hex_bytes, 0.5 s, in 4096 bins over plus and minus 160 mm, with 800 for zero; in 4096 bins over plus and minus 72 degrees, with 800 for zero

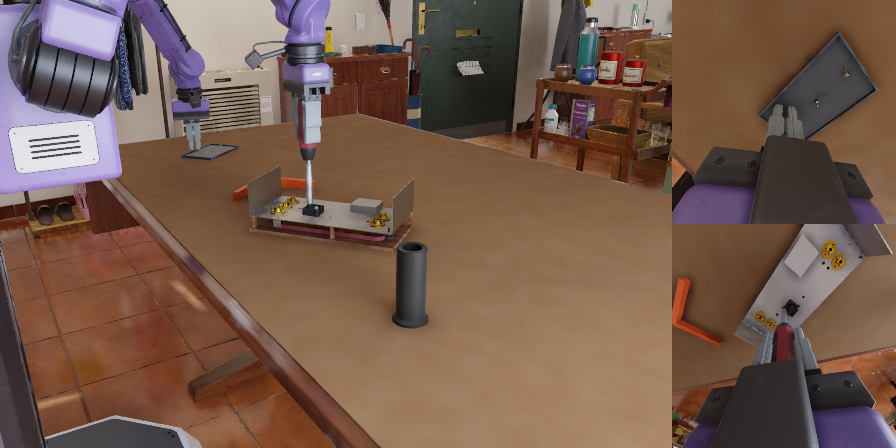R -54 222 1049, 0 100 -1, 44 0 -90, 28. L -392 364 1613, 0 100 3, 98 0 20, 7. Base. Camera 1155, -1 35 94, 100 2 0

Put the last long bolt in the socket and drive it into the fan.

805806809800800800FFF800800800800800800E95800800800
